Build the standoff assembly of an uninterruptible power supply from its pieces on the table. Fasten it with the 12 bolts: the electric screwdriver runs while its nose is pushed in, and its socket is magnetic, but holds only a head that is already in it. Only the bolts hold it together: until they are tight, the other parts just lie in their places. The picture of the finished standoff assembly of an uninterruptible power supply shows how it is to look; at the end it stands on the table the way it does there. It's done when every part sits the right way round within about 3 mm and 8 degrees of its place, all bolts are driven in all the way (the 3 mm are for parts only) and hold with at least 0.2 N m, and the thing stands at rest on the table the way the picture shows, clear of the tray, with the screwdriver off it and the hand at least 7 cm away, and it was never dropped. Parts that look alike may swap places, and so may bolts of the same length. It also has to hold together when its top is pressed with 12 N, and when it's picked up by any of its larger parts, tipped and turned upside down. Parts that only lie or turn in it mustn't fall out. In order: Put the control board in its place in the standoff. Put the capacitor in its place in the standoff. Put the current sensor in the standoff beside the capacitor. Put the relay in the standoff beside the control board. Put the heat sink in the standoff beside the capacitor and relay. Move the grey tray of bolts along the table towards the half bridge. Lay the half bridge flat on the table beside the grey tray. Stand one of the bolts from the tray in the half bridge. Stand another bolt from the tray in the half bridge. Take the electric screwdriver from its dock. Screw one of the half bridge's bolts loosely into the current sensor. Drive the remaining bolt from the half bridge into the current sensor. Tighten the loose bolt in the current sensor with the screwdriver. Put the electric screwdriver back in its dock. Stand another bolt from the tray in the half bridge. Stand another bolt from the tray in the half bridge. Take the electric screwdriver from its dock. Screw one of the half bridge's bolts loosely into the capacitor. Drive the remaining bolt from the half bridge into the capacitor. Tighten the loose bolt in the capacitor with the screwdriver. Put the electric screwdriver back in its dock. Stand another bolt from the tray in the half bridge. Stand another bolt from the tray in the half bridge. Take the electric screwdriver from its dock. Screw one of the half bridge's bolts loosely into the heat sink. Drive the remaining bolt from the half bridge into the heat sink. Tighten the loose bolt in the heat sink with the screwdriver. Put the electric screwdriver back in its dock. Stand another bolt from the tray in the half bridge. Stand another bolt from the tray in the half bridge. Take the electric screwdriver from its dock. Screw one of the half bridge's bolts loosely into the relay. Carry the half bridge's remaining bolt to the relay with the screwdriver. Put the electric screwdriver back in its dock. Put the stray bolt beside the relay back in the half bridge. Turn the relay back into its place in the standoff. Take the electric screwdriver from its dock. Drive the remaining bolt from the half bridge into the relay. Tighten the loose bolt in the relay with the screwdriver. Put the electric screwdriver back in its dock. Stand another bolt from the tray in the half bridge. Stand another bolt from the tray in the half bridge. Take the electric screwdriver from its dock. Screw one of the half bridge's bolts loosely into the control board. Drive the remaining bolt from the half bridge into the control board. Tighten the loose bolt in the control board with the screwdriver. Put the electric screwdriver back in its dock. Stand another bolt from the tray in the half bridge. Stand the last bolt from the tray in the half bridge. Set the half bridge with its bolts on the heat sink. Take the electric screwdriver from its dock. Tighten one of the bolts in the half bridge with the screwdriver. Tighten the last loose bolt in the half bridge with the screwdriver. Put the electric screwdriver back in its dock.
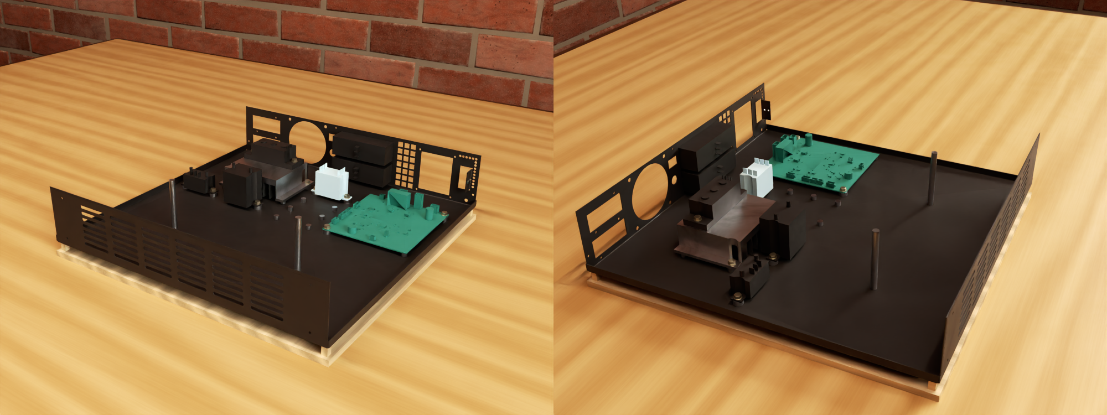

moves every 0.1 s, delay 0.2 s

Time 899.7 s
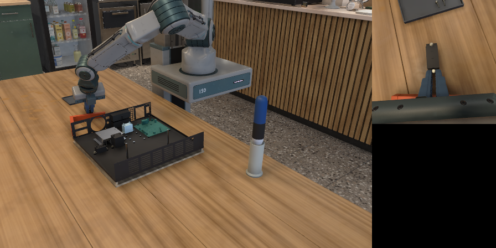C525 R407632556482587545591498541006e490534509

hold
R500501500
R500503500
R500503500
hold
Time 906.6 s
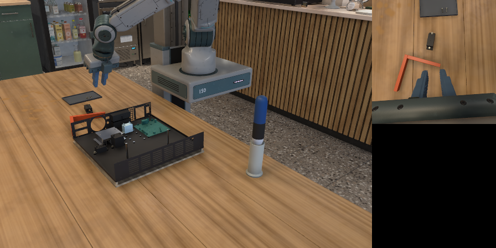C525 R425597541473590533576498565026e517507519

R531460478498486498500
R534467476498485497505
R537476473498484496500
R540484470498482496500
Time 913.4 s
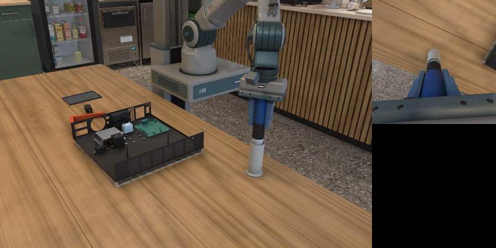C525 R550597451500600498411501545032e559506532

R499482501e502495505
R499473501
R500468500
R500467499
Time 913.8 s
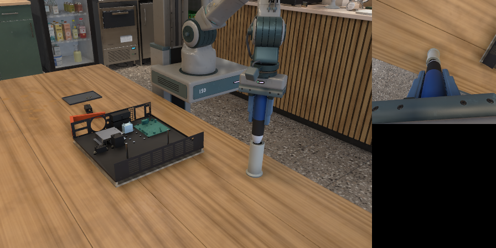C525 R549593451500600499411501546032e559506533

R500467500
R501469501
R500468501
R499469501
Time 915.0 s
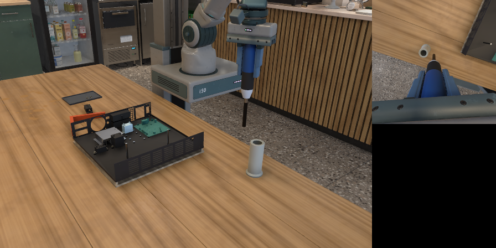C525 R538565459500600498414501552032e553492544

R455503533501509500500
R455503533500509501500
R454502533500508501500
R453501534500508500500e485487515
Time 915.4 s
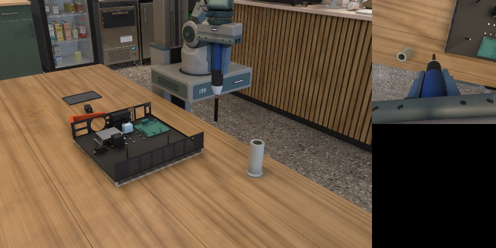C525 R520567472500600499421501562032e546484551

R453500534501509500500
R454500534501509500500
R455500533500509500500
R455500533500508500500
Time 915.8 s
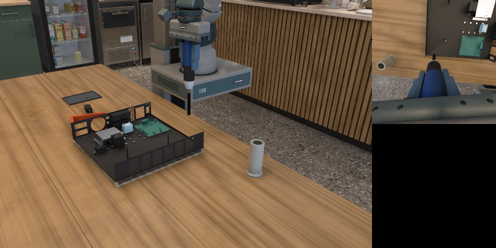C525 R501567486500600499430500571032e540478558

R456499534500508500500
R456499534500509501500
R455499533500509501500
R455499532500508500500
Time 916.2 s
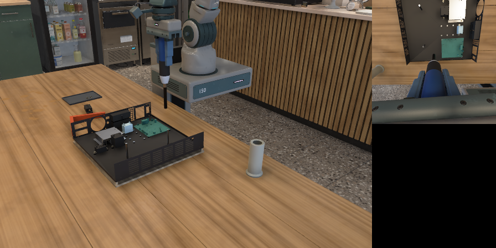C525 R483568499500600499439501579032e531474564

R454500533501508500500
R453500533501509500500e487501495
R453500532500509500500
R453501532500509500500
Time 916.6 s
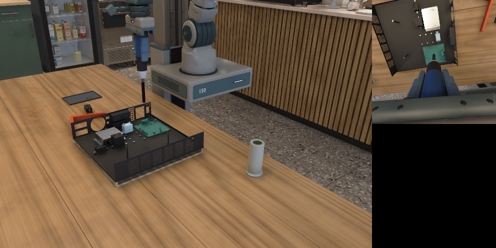C525 R464568513499600499449500586032e524472566

R453502532500508501500
R454504532500508501500
R455507531500508501500
R456510531500509500500
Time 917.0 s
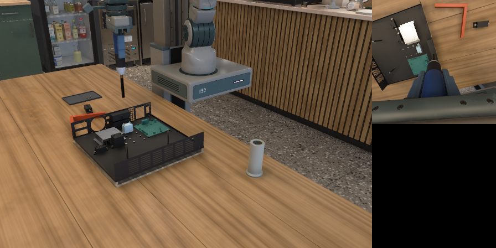C525 R445569526499600499459501591032e518473562

R456512531500509500500
R456514532500508500500e468515477
R457516532500508501500
R459517531501508501500
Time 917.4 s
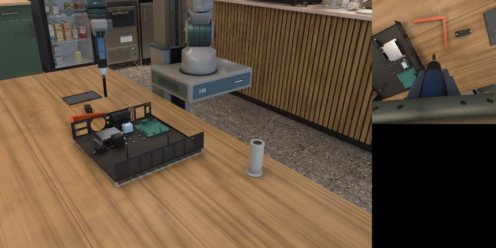C525 R427574539500600499471501596032e507477555

R466518526501507500500
R475519519500505500500
R486520510
R494518504500501501500
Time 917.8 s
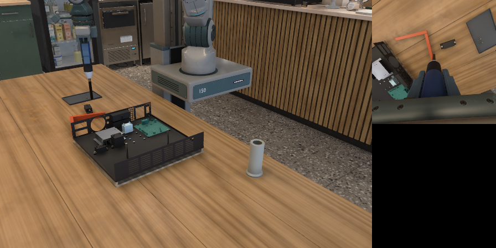C525 R411582551500600500481500598032e492484547

R499514501
R501509500
hold
hold
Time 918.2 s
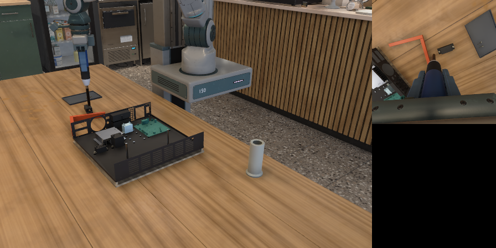C525 R409589552499600500483500598032e486488545

hold
hold
R500499500
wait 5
R500499502
R500500505
R501502510
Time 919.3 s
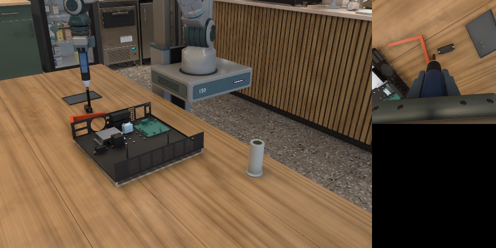C525 R409589552499600500482500598032e486488545

R502504514
R501506513
R501507510
R500507505
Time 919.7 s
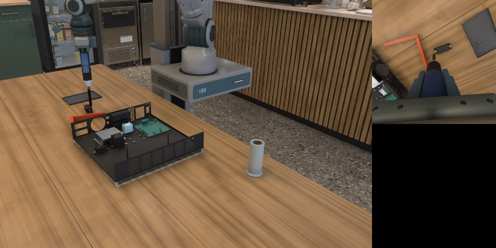C525 R409591557499600500483500598032e485488546

R500506502
R499505501
R499504500
R498502499
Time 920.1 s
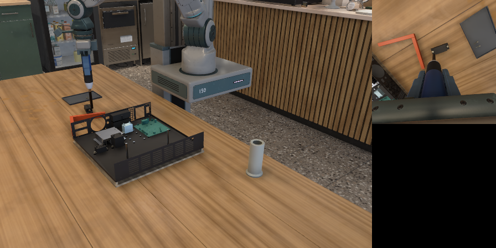C525 R409594559499600500482500598032e483488546

R498502498
R497501498
R497501498
R497498499
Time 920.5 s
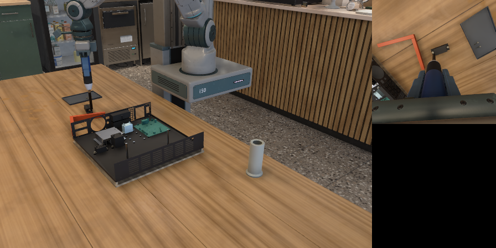C525 R408595558499600500483500598032e482489546

R499495500
R498495499
R497497498
R497501498
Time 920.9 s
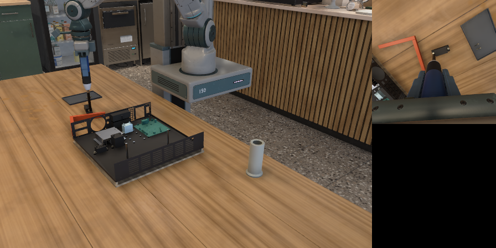C525 R407594558499600500483500598032e482489546

R498502499
R498502499
hold
R499500499
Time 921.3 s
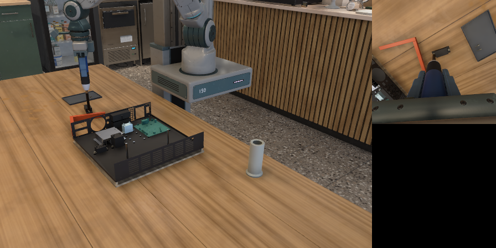C525 R406595557499600500483500598032e481490545

hold
hold
hold
hold
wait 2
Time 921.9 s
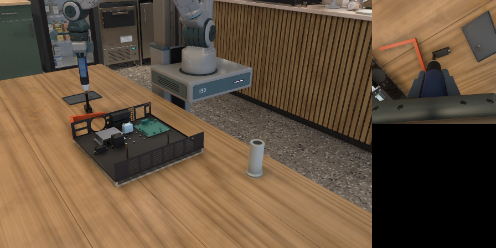C525 R406595557499600500483500598032e480490545

hold
R500499500
R500497501500498500500
R501497501500491500500
R502497501500485500500
R502499501500487500500
R500501500
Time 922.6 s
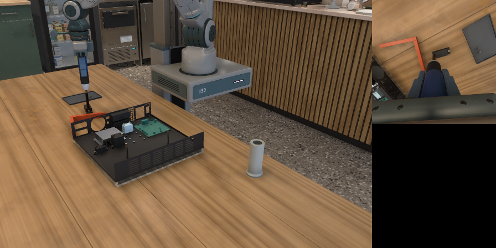C525 R406595557499600500475500597032e481490546

R499501500
R498501499
hold
hold
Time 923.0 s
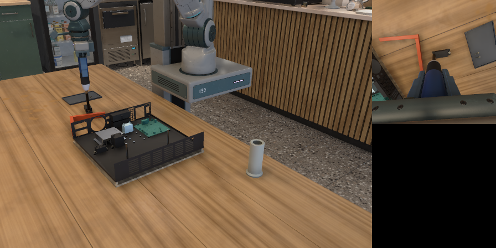C525 R406595557499600500467500594032e480489547

hold
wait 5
R500499500500499500500
R501498500500498500500
R501497500500493500500
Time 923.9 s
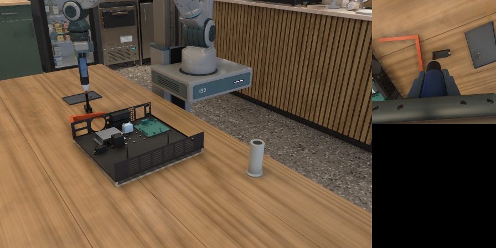C525 R406595557499600500467499594032e480489547

R502497501499486500500e500497504
R501499501499486500500
R501501501
R499501500
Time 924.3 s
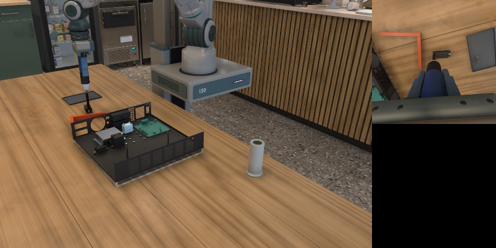C525 R406595557499600499455500589032e480488548

R499500499
R499500499
hold
hold
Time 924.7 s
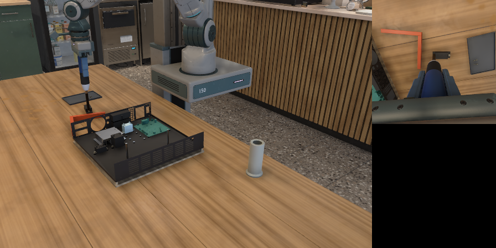C525 R406595557499600500452500588032e480488548

hold
hold
hold
hold
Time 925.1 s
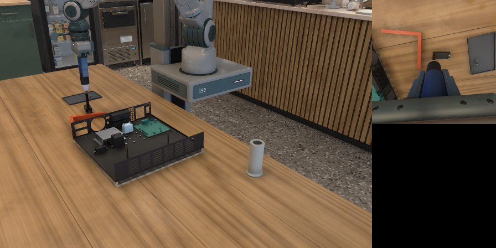C525 R406595557499600500452500588032e480489548

hold
R500499500500499500500
R500498500
R501497501500495500500
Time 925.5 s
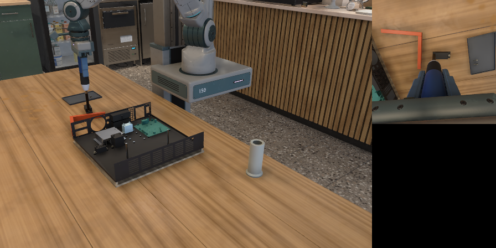C525 R406595557499600500452500588032e480489548

R501497501500487500500
R501499501500485500500
R501501500500491500500
R500501500
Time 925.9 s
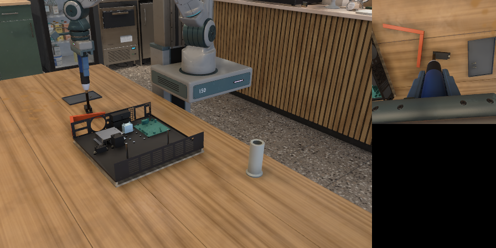C525 R406595557499600500442500581032e480488549

R499500499
R498501499
hold
hold
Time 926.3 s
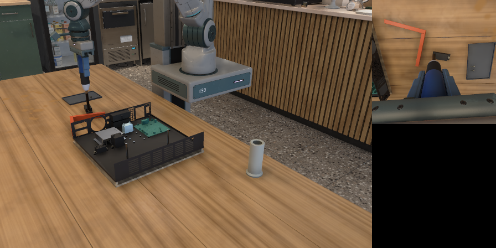C525 R406595557499600500438500578032e479487550

hold
hold
hold
hold
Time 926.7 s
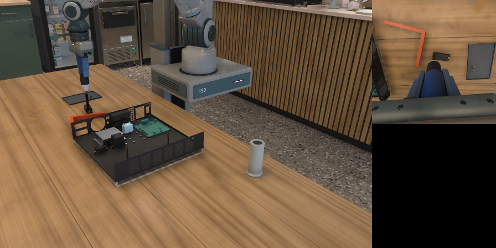C525 R405595557499600500438500578032e479488550

hold
R500499500
R500497501500499500500
R501496501500497500500
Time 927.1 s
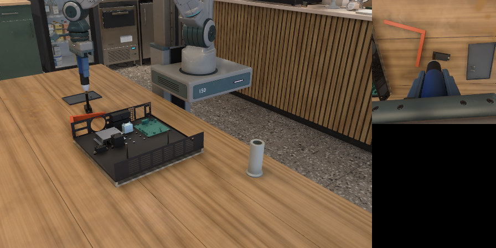C525 R405595557499600500438500578032e479488550

R501497501500493500500
R502499501500492500500
R501500500500494500500
R500500500
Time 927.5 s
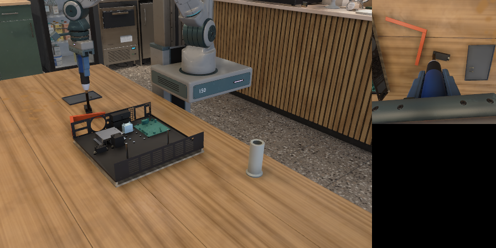C525 R406595557499600500434500575032e479487550

R499500499
R498500499
hold
hold
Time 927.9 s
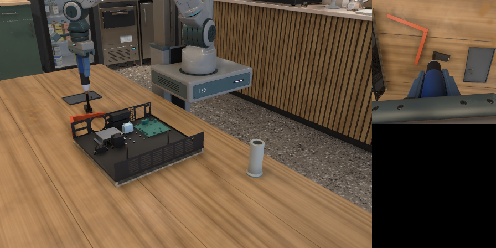C525 R406595557499600500430500572032e479487551

hold
hold
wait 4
R500498500
R500496500
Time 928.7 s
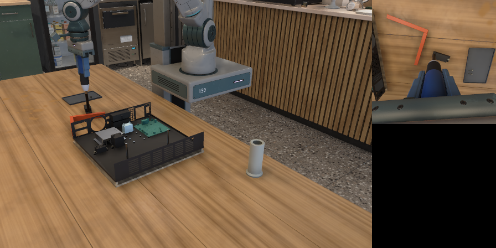C525 R405595557499600500431500572032e479487551

R501492500
R501487500
R504482497500498500500
R511475490500493500500
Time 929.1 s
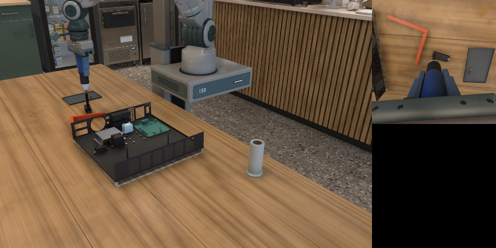C525 R405594557499600500430500572032e479487551

R521470482500487500500
R529468476500482500500
R533471471500479500500
R534477467500478500500
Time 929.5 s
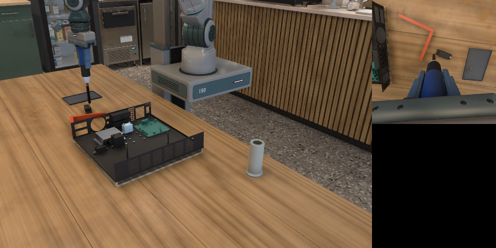C525 R408587554499600500426500567032e486482555

R537484465500476500500
R540491464500475500500
R541495464499474499500
R541498464499474499500
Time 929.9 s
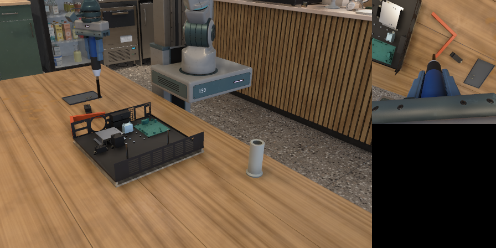C525 R423576540499600500408499539032e499475562

R540499464500474500500
R541499463500474500500
R542499463500474500500
R541499464500474500500
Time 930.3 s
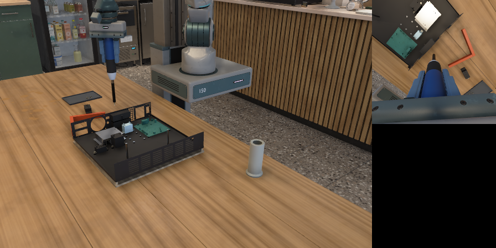C525 R438575527499600499400500507032e505472567

R541500465500474500500
R540500465500475499500
R536502468500477499500
R529506474500481500500
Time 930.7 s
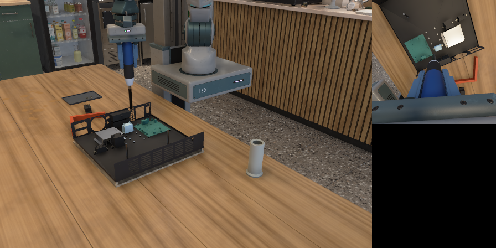C525 R457575510499600499406499466032e510472566

R520510482499487500500
R510515491e505505487
R503517497500498500500
R500514500
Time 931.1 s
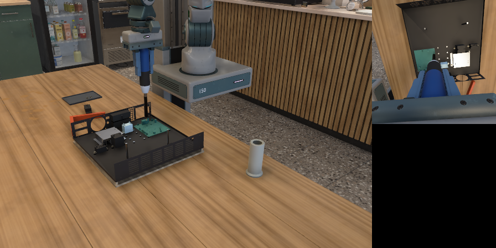C525 R470577499500600499419499442032e512473562

R500508500
hold
R500500500
hold
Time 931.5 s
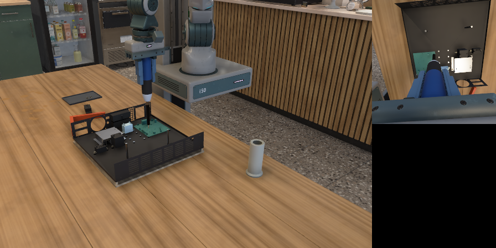C525 R470583498500600499420499440032e513475558

hold
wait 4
R500500500
R500504500
R499508500
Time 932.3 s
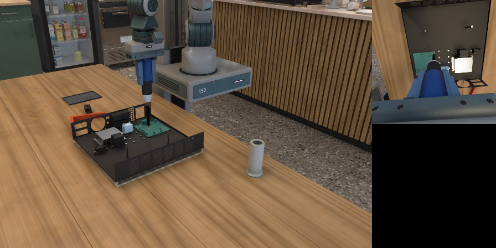C525 R470584498500600499420499440032e513475558

R499511500
R500511500
R501509500
R500506500
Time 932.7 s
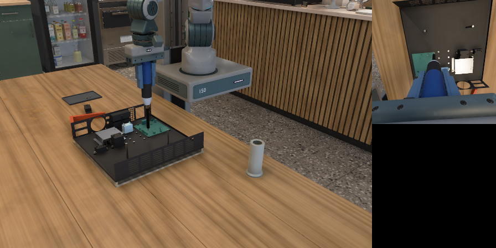C525 R470587498500600499420499440032e513476556

R500503501
R500502501
R500501500
hold
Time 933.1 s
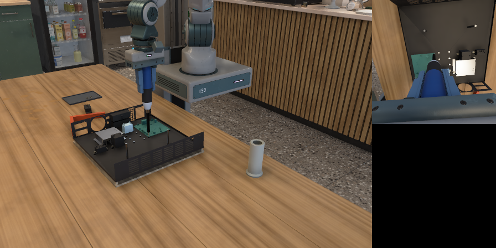C525 R470590498500600499420499440032e513477554

hold
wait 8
R500498500
R500497500
R500496500
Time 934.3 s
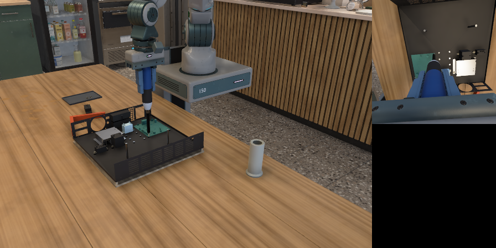C525 R470590498500600500420500440032e512477553

hold
R500498499
hold
R500501500
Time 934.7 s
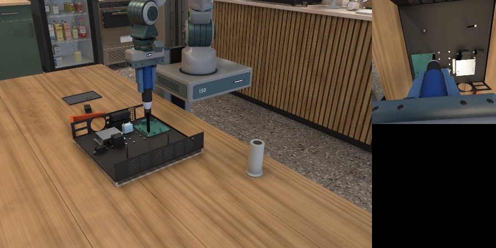C525 R470590498500600499420499440032e513477554

R500502500
R500502500
hold
R500500500
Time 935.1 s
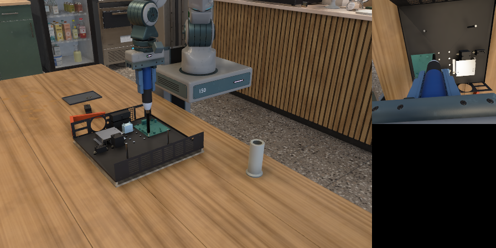C525 R470590498500600499420499440032e513477553

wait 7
R500499501
R500500501
R500501501
R501502500
R501502500
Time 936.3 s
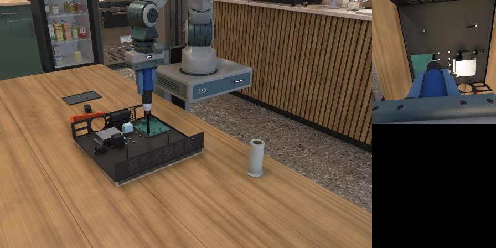C525 R470591498500600499420499440032e512477553

R501502500
R500502500
hold
hold
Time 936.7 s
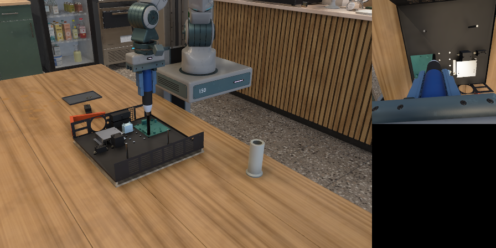C525 R470592498500600499420499440032e512478552

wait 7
R500500501
hold
R500499500
R500498500
hold
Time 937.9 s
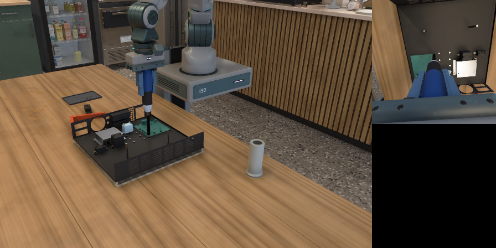C525 R470592498500600499420499440032e512478553

R499498501
R499500501
R500501501
hold
